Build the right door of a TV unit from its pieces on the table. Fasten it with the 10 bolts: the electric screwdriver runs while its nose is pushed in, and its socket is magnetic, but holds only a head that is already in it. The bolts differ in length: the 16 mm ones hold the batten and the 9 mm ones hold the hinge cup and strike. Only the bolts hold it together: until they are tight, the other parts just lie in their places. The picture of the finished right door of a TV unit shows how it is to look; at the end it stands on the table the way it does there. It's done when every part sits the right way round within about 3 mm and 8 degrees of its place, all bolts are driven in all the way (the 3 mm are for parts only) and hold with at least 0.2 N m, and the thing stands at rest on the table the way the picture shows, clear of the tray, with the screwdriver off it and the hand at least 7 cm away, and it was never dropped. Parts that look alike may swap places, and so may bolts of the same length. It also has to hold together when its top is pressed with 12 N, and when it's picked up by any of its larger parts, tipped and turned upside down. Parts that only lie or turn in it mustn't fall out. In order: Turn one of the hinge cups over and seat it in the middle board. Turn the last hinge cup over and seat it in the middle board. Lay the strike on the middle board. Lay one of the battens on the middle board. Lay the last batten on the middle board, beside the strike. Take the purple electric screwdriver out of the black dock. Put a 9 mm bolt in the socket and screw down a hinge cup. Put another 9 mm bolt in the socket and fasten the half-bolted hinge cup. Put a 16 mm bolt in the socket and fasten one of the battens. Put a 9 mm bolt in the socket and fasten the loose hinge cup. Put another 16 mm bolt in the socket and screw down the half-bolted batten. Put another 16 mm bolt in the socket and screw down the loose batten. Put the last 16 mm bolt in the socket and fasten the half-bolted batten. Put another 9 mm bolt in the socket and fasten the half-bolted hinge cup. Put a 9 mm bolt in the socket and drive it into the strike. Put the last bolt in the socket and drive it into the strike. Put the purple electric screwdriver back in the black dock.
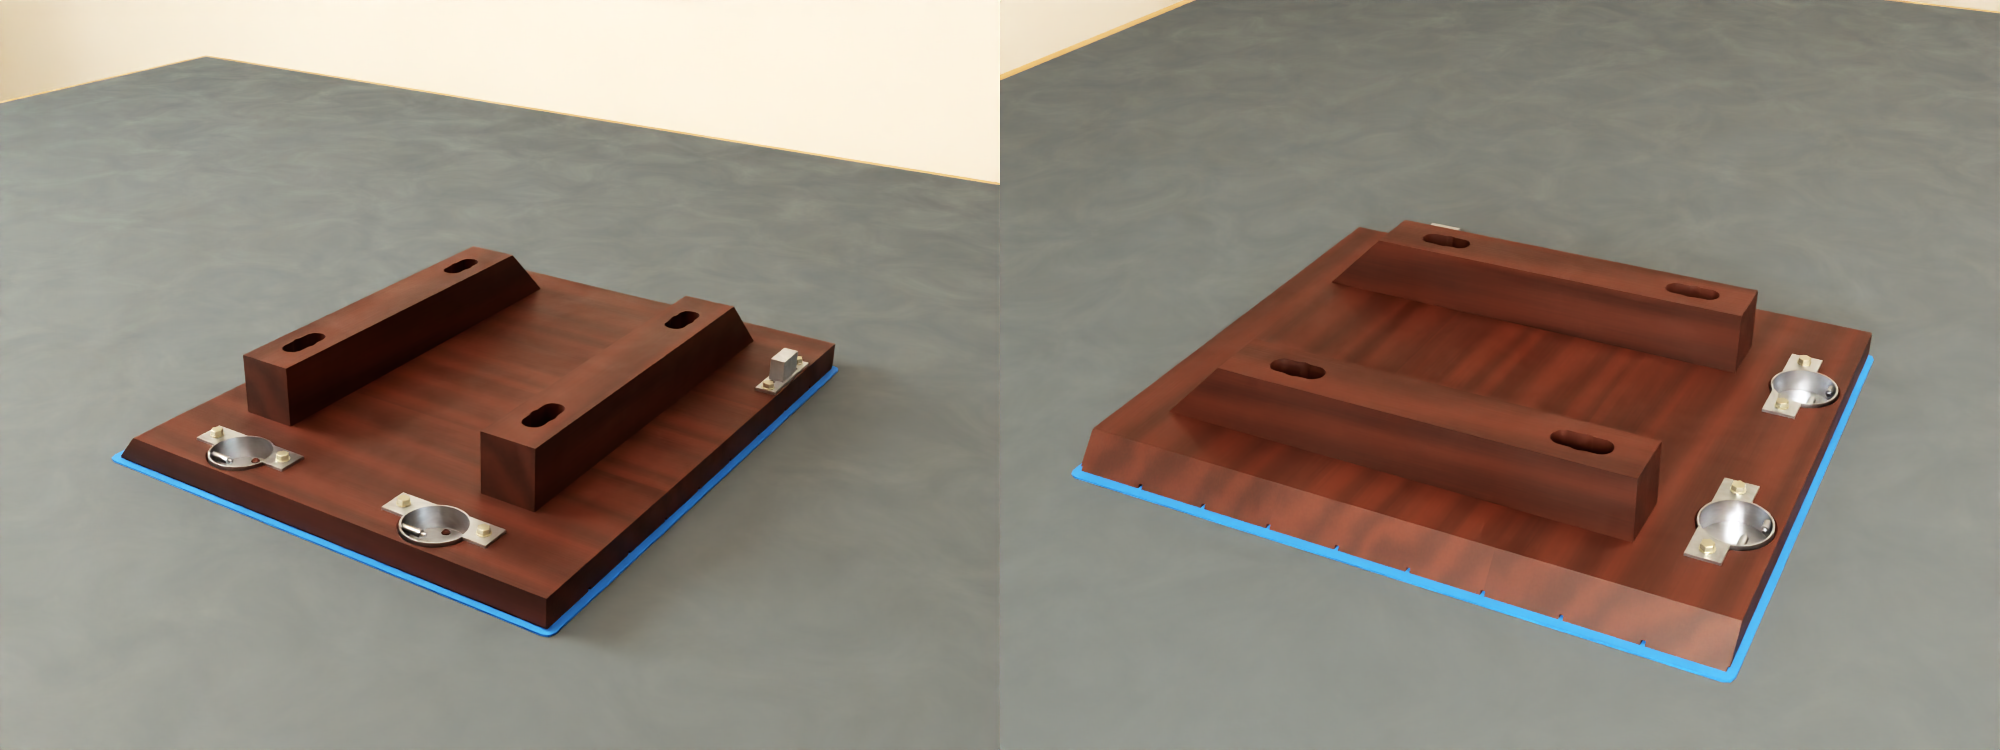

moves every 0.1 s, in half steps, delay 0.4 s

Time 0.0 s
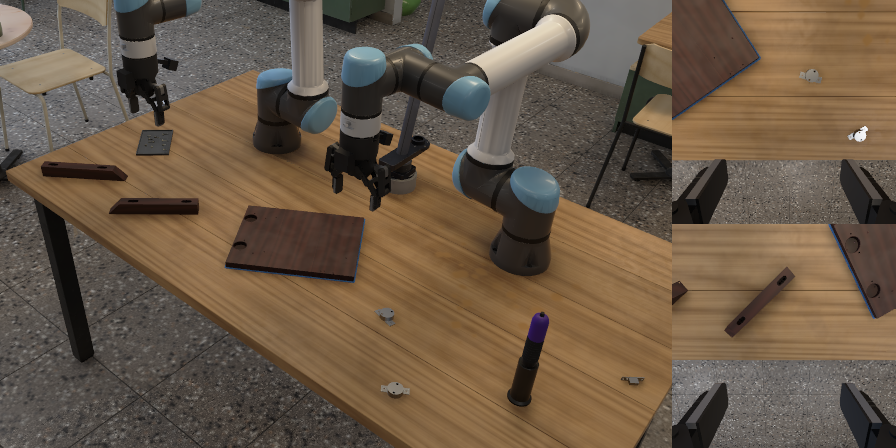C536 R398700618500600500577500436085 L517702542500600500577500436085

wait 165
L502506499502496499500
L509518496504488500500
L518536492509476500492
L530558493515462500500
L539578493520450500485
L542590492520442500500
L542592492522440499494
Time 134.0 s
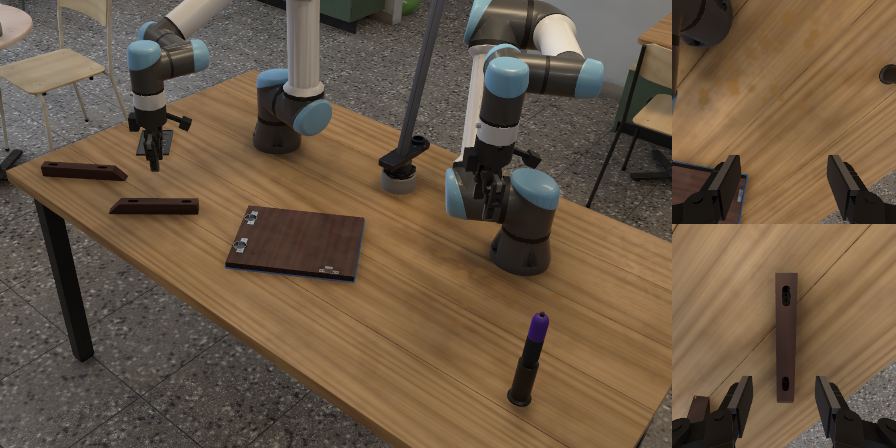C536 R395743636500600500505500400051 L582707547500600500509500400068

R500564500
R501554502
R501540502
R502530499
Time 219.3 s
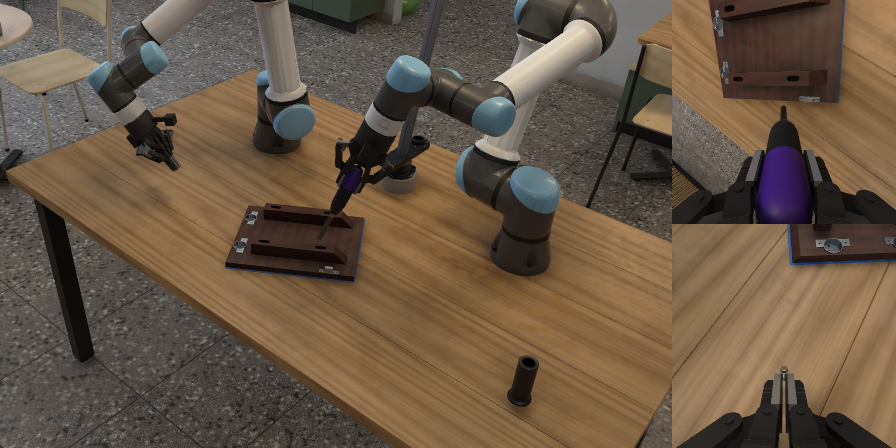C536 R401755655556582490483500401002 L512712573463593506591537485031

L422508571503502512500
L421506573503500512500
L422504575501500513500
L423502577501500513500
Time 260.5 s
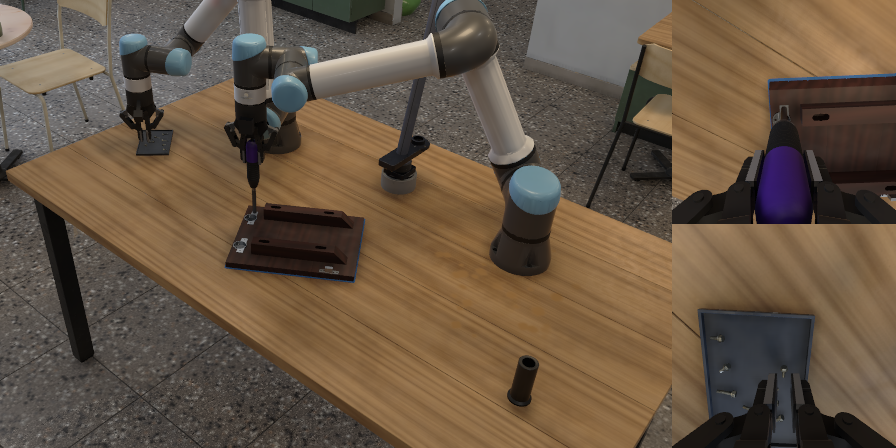C536 R366770719499600500401500485011 L456733631500600498599500483031

L500512500
R500502500
R500502500500500500497
L500514500
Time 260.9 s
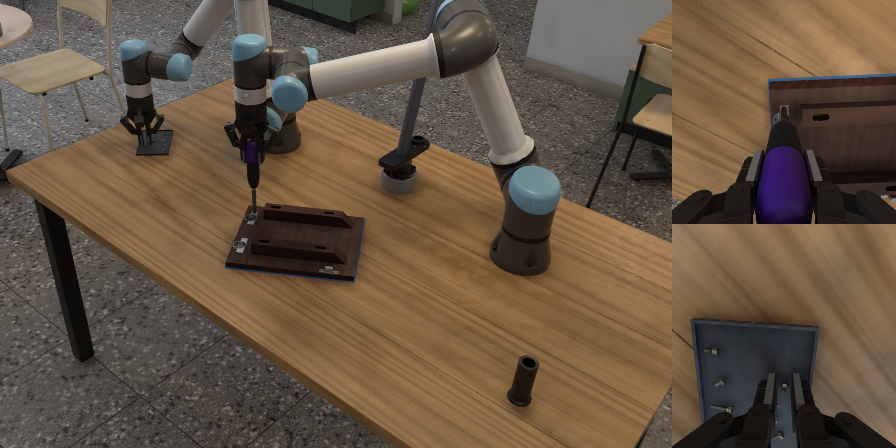C536 R367773718500600500401500484011 L456733631500600498599500483031

R500500500
R500500500500500500497
hold
hold
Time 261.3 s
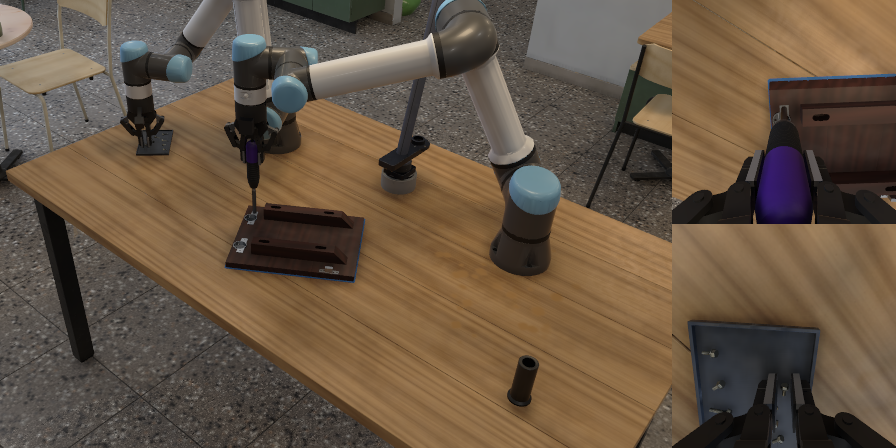C536 R366774718500600500401500484011 L456733631500600498599500484031

hold
hold
hold
hold
R500500496
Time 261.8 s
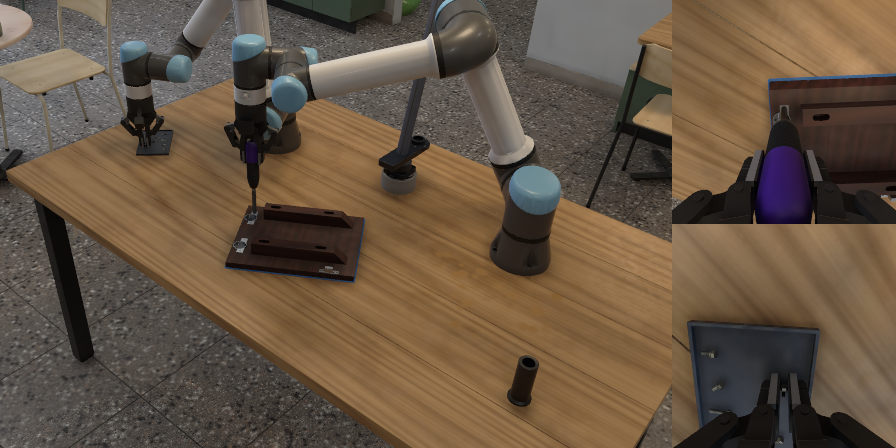C536 R366774718500600500401500484006 L456733631500600498599500484031

R502500490500502500500
R502500486
R503500488500502500500
R503500492500502500505
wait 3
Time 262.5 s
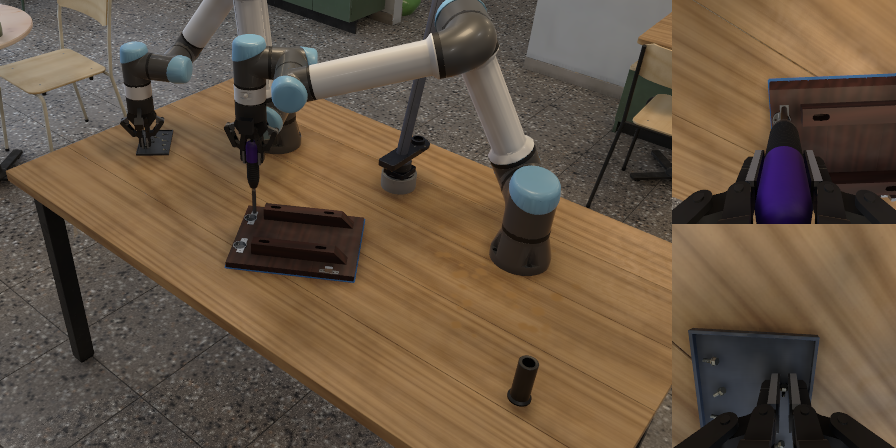C536 R367774716500600500401500485006 L456733631500600498599500484031

hold
hold
hold
hold
